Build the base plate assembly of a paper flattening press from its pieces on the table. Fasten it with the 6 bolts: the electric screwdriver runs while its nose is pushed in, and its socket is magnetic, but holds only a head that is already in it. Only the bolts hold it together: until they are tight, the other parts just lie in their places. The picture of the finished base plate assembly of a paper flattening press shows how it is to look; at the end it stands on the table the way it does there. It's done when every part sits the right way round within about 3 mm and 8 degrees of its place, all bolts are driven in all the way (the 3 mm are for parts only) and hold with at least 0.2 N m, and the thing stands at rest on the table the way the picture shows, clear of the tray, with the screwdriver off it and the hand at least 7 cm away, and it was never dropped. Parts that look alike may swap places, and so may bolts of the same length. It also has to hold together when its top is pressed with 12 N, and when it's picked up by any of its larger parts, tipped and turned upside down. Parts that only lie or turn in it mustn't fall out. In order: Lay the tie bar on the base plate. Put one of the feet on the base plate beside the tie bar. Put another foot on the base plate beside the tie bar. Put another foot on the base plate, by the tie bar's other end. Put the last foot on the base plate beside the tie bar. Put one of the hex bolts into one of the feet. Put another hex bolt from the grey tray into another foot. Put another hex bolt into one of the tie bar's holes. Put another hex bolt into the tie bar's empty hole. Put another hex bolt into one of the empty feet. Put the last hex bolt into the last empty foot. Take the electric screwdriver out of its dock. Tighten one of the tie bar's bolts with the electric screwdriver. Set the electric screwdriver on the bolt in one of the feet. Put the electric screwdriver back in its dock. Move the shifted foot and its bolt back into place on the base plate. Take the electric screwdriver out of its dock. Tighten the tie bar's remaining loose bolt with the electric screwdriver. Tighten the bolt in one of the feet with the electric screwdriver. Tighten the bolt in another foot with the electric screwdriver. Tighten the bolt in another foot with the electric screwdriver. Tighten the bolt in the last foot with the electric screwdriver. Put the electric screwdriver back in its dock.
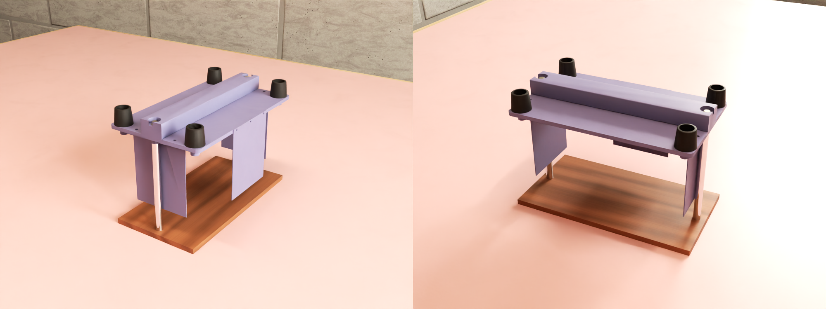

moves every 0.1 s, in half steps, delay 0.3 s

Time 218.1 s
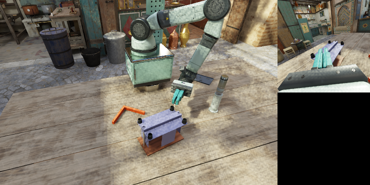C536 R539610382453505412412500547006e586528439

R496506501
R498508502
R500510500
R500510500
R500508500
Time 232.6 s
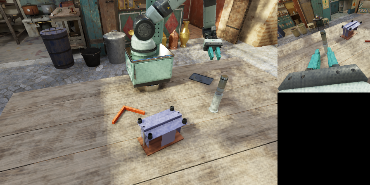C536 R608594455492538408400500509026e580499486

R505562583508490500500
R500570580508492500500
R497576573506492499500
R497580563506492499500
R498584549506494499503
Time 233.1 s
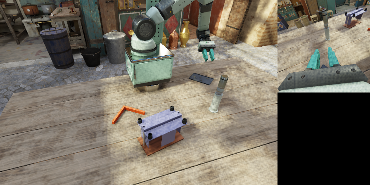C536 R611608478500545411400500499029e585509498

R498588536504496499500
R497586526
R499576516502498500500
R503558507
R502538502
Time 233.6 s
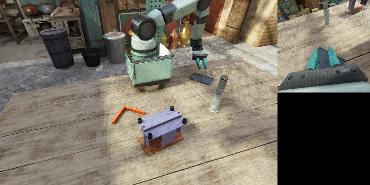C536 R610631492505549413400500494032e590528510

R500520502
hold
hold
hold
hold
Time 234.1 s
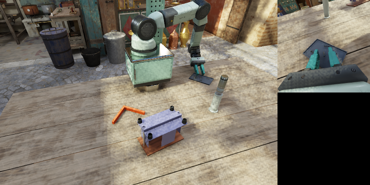C536 R610643494506550413400500494032e592540513

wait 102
R500502500500500500494
R502504498500498500500
R502504498500496500483
R500506498500496500500
R502510498500496500497
R503510496500496500500
R503510496
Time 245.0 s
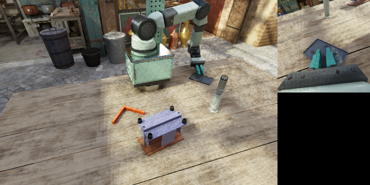C536 R610644494507550414400500492015e592540513

R500508498
R500508498
R501506496
R501506496
R501506496
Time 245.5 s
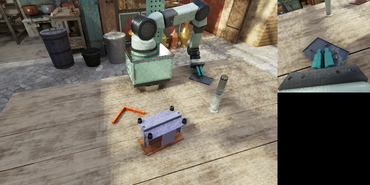C536 R611646493509550414401500490012e592543514

R500500500
hold
hold
hold
hold
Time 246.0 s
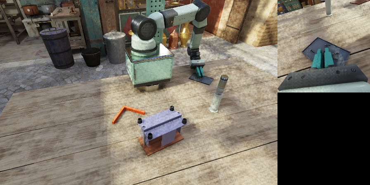C536 R611647493509550414401500490012e592543514

R500500500500500500488
hold
hold
hold
hold
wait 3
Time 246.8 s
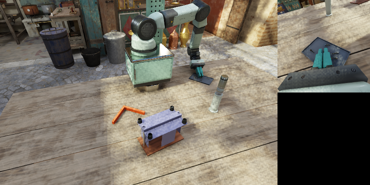C536 R611647493509550414401500490006e592543514

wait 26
R500494500
R500484500
R500466498
R503444495502502500500
R504424489504506501500
R504412480506508501500
R507406467508510502500
R509410455512514501500
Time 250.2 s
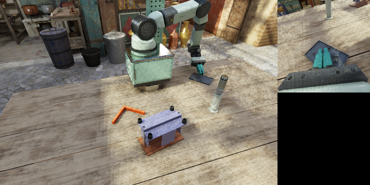C536 R611639492509550414400500490006e592536512

R509418447515518499500
R506428440516520499500
R504432433518522500500
R501436429521524498500
R498440422521524496500
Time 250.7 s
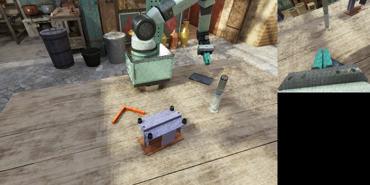C536 R613615482499559419400500501006e587511497

R495448417523524497500
R491456414524526495500
R485462415522528492500
R478468418522528490500
R474470417522528490500
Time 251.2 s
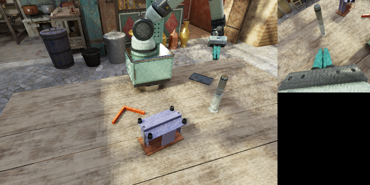C536 R613598462484574434403500523006e575493475

R471474416520526490500
R468478418521526488500
R464482419521526488500
R460484418519528486500
R457488424517528485500
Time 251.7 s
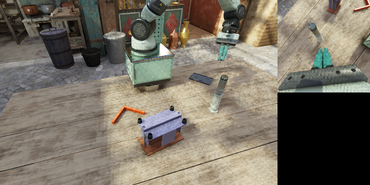C536 R607589438477588458412500548006e560483458

R451492420518526483500
R448494426518526483500
R446496427516528481500
R444498435514526481500
R437500440514526481500
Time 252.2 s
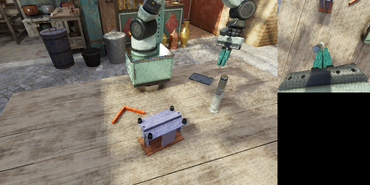C536 R594585414483597483430500571006e542478444

R434502443514528481500
R436508444512526480500
R435514439511526478500
R434518435511526478500
R434524433509528477500
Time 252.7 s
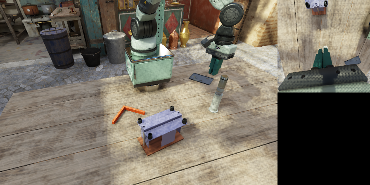C536 R579585398498600498449500586006e530476438

R436530434507528477500
R438536434506524479500
R436544434505524478500
R441554441502522480500
R449564451502520482500
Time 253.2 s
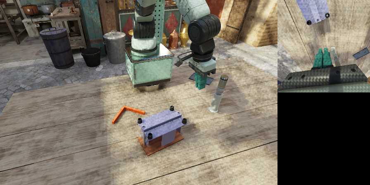C536 R561591380520598505472500596006e514480427

R465564464501516488500
R476560477500510492500
R486546487
R493526494500502498500
R496514497
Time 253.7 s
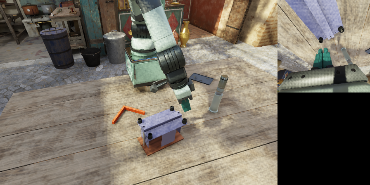C536 R547606365537593503492500600006e497493413

hold
hold
hold
hold
hold
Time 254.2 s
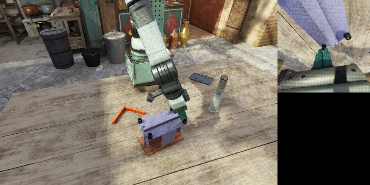C536 R545614363539592502494500600006e494498409

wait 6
R500504502
R498506502
R498508502
R500508502
R500510500
R500510500
R500508500
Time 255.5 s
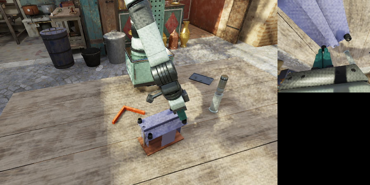C536 R544615364539592503494500600006e494499408

R500508500
R500506500
R500504500
R500504500
hold
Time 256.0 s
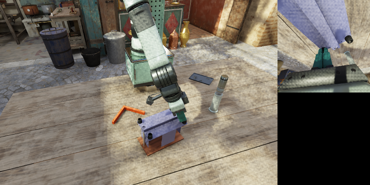C536 R544617364539592503494500600006e494501407

hold
R500500500
R500502500
hold
R500502500
R500500500
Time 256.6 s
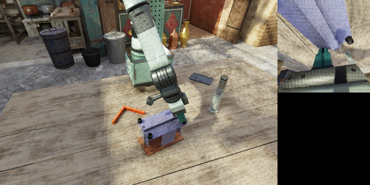C536 R544618364539592503494500600006e494501407

hold
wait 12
R500502498
R500504498
R502506500
hold
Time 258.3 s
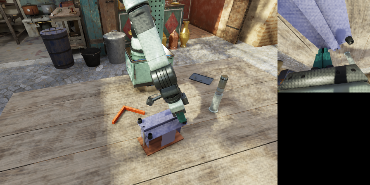C536 R544618364539592503494500600006e494501406

R502504500
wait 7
Re484510497
R502504500500500500515
R500504500500500500504
hold
hold
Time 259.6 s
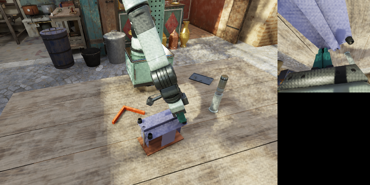C536 R544618364539592503494500600006e492502406

hold
hold
hold
hold
hold
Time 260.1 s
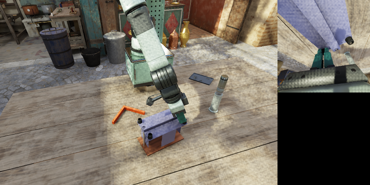C536 R544618364539592503494500600010e491502406

hold
hold
hold
hold
hold
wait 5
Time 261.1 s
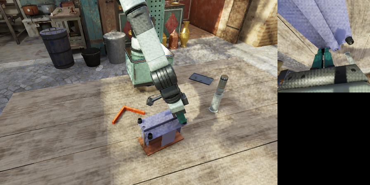C536 R544618364539592503494500600010e491502406

hold
hold
hold
hold
hold
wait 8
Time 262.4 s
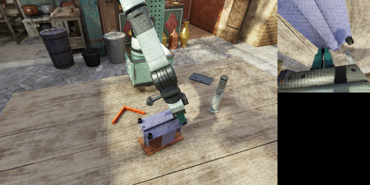C536 R544618364539592503494500600010e491502406

hold
hold
hold
hold
hold
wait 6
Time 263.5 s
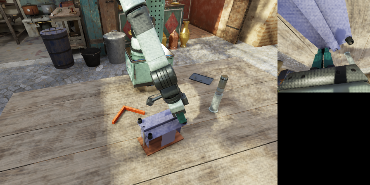C536 R544618364539592503494500600010e491502406

hold
hold
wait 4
R502500500
R502492500
R504478503500500502500
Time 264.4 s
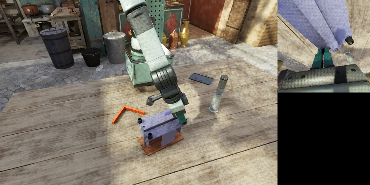C536 R544618364539592503494500600010e491502406

R509458508499502504500
R519440514499504506504
R533430527500506510500
R545430538501508516503
R559438551502510521500
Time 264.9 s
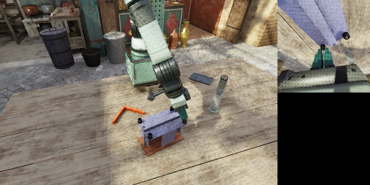C536 R546612365537593502495500600010e493498409

R563450560501512523500
R568456565501514525500
R571460570503514527503
R568468576503514527500
R563478579503514527504
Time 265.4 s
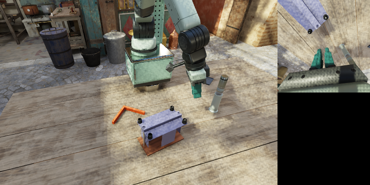C536 R560595378521598499504500600013e513482425

R566486583504516527500
R568490584506518530500
R567496581508516530500
R571498582508516530504
R566502583508518528500
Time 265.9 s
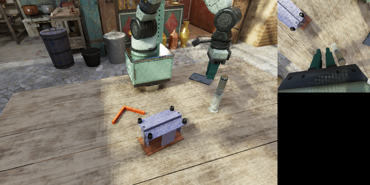C536 R579588400495600501519500598017e533476440

R560504584510516529500
R555508589512516529500
R549514588511516527504
R547522589513516527500
R546526591513516527500
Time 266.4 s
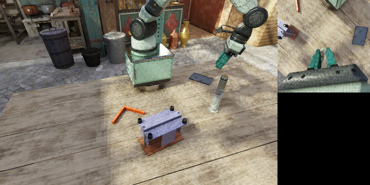C536 R597588423468594512534500594021e553484443

R544530593513516527500
R541534588515516526503
R539540588515516524500
R537546585514516521500
R535552585514514521500
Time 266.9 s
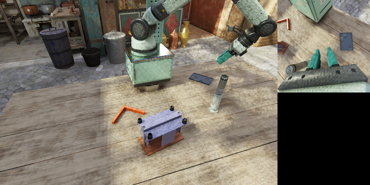C536 R610596450446579530549501587028e576503446

R531558584516514520500
R526564579515512517500
R522572572513512515503
R519582565512510513500
R518588553510508510500
